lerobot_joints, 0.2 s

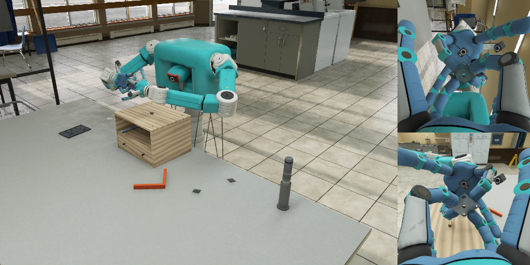R joints 49 30 -36 103 -68 39 -92, 446 43 1095, 0 100 0, 70 0 -71, 21, tips 0 -18 111, 86 0 116, 0 17 111, -86 0 116. L joints 55 53 -50 106 -26 33 -31, 447 38 1095, 0 -100 1, 72 1 69, 24, tips 0 20 110, 80 0 119, 0 -18 111, -86 0 117. Torso joints 428. Base. Camera 1349 1373 1588, -64 -63 -43, -70 71 0
{"right_j1.pos": 49.3, "right_j2.pos": 30.3, "right_j3.pos": -36.0, "right_j4.pos": 102.6, "right_j5.pos": -67.5, "right_j6.pos": 39.1, "right_j7.pos": -92.0, "right_grip.pos": 17, "right_thumb_x.pos": 0.0, "right_thumb_y.pos": -17.8, "right_thumb_z.pos": 110.6, "right_index_x.pos": 86.2, "right_index_y.pos": 0.0, "right_index_z.pos": 115.9, "right_middle_x.pos": 0.0, "right_middle_y.pos": 16.8, "right_middle_z.pos": 110.9, "right_ring_x.pos": -85.9, "right_ring_y.pos": 0.0, "right_ring_z.pos": 116.0, "left_j1.pos": 55.0, "left_j2.pos": 53.5, "left_j3.pos": -50.2, "left_j4.pos": 106.3, "left_j5.pos": -25.8, "left_j6.pos": 32.5, "left_j7.pos": -31.4, "left_grip.pos": 19, "left_thumb_x.pos": 0.0, "left_thumb_y.pos": 19.6, "left_thumb_z.pos": 110.0, "left_index_x.pos": 80.4, "left_index_y.pos": 0.0, "left_index_z.pos": 119.4, "left_middle_x.pos": 0.0, "left_middle_y.pos": -18.2, "left_middle_z.pos": 110.5, "left_ring_x.pos": -85.6, "left_ring_y.pos": 0.0, "left_ring_z.pos": 117.0, "t1.pos": 427.9, "forward.pos": 0.0, "left.pos": 0.0, "turn_left.pos": 0.0}

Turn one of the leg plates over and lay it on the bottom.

{"right_j1.pos": 49.3, "right_j2.pos": 30.2, "right_j3.pos": -36.1, "right_j4.pos": 102.6, "right_j5.pos": -67.6, "right_j6.pos": 39.0, "right_j7.pos": -92.0, "right_grip.pos": 17, "right_thumb_x.pos": 0.0, "right_thumb_y.pos": -18.8, "right_thumb_z.pos": 110.6, "right_index_x.pos": 89.2, "right_index_y.pos": 0.0, "right_index_z.pos": 113.9, "right_middle_x.pos": 0.0, "right_middle_y.pos": 17.8, "right_middle_z.pos": 109.9, "right_ring_x.pos": -88.9, "right_ring_y.pos": 0.0, "right_ring_z.pos": 114.1, "left_j1.pos": 55.0, "left_j2.pos": 53.4, "left_j3.pos": -50.2, "left_j4.pos": 106.3, "left_j5.pos": -25.8, "left_j6.pos": 32.5, "left_j7.pos": -31.4, "left_grip.pos": 8, "left_thumb_x.pos": 0.0, "left_thumb_y.pos": 17.7, "left_thumb_z.pos": 109.0, "left_index_x.pos": 78.9, "left_index_y.pos": 0.0, "left_index_z.pos": 120.2, "left_middle_x.pos": 0.0, "left_middle_y.pos": -13.5, "left_middle_z.pos": 108.2, "left_ring_x.pos": -85.3, "left_ring_y.pos": 0.0, "left_ring_z.pos": 117.2, "t1.pos": 427.9, "forward.pos": -0.1, "left.pos": 0.0, "turn_left.pos": 0.0}
